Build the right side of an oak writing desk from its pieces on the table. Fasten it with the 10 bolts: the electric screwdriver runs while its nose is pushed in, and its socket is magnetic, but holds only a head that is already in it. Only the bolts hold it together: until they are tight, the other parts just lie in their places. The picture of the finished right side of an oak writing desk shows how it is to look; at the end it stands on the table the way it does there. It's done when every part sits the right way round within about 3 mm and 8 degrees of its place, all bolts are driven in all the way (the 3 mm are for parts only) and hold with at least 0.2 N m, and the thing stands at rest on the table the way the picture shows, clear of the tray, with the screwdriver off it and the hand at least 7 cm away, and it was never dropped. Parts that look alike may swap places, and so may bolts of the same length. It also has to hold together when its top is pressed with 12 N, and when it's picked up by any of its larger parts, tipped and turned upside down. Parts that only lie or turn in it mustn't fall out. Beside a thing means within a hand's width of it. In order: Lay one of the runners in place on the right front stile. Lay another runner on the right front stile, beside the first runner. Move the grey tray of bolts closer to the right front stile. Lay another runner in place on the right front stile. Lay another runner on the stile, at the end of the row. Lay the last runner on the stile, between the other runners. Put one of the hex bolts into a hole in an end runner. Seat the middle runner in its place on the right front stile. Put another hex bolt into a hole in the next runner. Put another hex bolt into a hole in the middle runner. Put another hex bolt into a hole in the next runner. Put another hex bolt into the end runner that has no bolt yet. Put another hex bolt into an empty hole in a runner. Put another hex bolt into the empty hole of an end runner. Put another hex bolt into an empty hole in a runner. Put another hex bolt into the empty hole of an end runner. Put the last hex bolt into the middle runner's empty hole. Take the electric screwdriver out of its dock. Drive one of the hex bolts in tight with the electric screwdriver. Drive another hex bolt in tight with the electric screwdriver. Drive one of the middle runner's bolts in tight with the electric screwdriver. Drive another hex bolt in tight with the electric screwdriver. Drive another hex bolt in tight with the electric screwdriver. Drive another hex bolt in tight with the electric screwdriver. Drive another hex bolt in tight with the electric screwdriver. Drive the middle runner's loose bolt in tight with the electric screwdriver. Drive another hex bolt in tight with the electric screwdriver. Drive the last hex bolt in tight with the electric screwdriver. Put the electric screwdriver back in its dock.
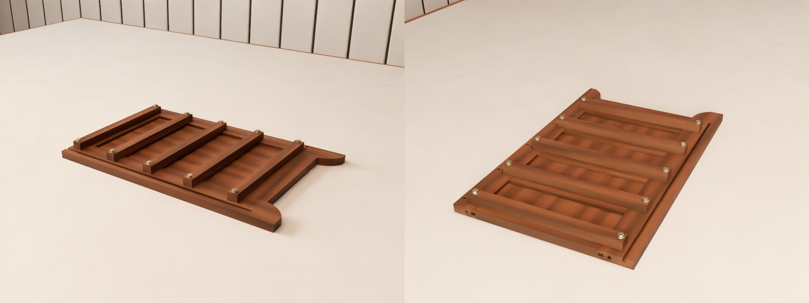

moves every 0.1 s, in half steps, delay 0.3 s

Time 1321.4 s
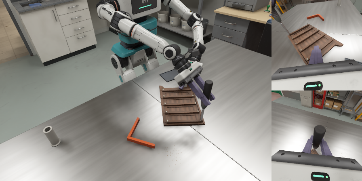C540 R568637390556563447432498426031e475574470 L550668450452558434420502559000e594616568

R498518499
hold
hold
hold
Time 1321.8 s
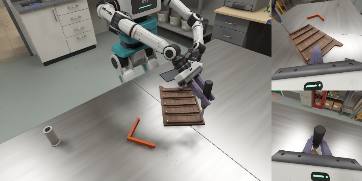C540 R568637390556563447432498426031e475574470 L550668450452558434420502559000e594616568

hold
hold
hold
R498518499
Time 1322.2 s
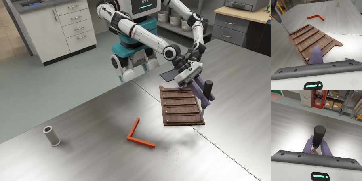C540 R568637390556563447432498426031e475575470 L550668450452558434420502559000e594616568

R500518500
hold
hold
hold
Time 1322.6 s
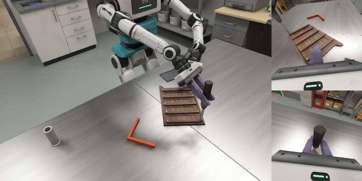C540 R568637390556563447432498426031e475575470 L550668450452558434420502559000e594616568

hold
hold
hold
hold
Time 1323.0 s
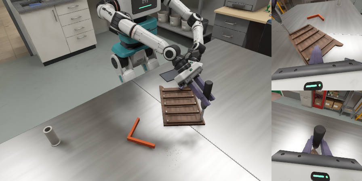C540 R568637390556563447432498426031e475575470 L550668450452558434420502559000e594616568

R500518500
hold
hold
hold
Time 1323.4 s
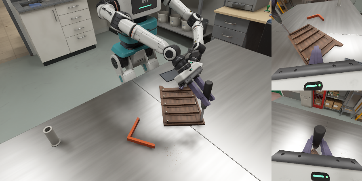C540 R568638390556563447432498426031e476575470 L550668450452558434420502559000e594615568

hold
hold
hold
R500518500
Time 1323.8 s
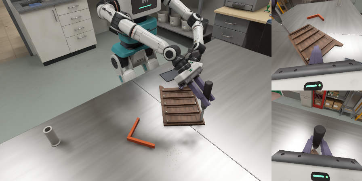C540 R568638390556563447432498426031e476575470 L550668450452558434420502559000e594615568

hold
hold
R500518500
hold
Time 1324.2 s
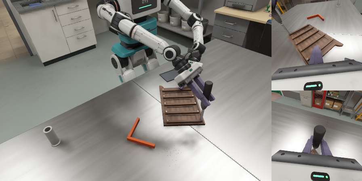C540 R568638390556563447432498426031e476575470 L550668450452558434420502560000e594615568

R498518499
hold
hold
hold
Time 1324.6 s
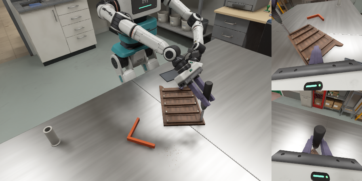C540 R568638390556563447432498426031e476575470 L550668450452558434420502559000e594616568

hold
hold
hold
hold
